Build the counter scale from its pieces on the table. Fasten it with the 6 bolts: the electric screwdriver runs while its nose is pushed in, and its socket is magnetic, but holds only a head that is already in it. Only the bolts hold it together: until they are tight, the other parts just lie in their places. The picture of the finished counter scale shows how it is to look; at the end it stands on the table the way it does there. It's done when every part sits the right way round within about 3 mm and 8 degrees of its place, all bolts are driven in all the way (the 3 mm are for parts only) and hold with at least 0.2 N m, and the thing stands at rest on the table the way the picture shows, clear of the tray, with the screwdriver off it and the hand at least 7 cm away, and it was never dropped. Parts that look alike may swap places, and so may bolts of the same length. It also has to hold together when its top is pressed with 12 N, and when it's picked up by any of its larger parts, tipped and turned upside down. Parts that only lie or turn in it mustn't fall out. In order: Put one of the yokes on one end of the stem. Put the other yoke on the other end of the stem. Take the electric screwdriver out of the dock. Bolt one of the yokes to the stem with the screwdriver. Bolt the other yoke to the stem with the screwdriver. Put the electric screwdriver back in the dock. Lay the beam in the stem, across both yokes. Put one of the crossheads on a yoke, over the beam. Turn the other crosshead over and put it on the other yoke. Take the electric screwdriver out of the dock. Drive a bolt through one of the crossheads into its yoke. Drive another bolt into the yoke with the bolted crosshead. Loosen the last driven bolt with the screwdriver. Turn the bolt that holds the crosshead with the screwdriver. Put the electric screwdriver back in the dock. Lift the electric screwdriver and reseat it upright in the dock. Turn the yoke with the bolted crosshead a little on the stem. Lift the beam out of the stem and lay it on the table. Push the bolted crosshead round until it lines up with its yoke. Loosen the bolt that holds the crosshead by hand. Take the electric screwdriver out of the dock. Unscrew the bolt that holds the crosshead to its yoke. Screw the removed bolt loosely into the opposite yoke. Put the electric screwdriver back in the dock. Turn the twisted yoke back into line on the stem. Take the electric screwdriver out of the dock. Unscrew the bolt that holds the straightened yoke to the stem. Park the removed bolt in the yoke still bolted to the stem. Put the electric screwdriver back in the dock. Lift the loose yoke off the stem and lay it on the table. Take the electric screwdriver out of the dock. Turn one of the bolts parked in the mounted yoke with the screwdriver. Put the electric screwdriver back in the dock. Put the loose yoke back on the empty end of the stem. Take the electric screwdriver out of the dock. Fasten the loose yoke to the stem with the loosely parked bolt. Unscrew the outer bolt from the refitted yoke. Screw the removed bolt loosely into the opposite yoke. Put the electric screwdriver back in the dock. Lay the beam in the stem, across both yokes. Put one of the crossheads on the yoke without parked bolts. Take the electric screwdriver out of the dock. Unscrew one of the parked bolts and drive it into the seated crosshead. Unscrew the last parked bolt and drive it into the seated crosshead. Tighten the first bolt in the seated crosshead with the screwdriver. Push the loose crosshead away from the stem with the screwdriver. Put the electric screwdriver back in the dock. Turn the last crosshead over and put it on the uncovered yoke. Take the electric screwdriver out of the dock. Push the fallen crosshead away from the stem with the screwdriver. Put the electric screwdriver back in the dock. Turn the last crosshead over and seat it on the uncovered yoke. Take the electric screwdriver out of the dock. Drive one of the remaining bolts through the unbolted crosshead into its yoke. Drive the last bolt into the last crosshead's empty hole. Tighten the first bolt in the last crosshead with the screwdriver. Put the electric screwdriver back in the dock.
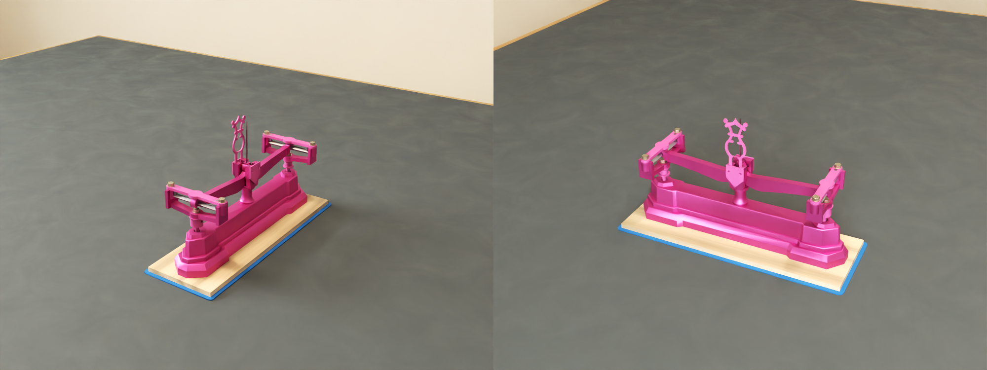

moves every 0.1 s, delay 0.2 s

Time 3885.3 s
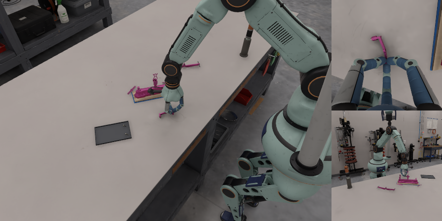C546 R504709444500600500549500587001t500489643i507504642m493504643e550573432

R500503500t499506497
Rt499506497
Rt499506497
Rt499506498
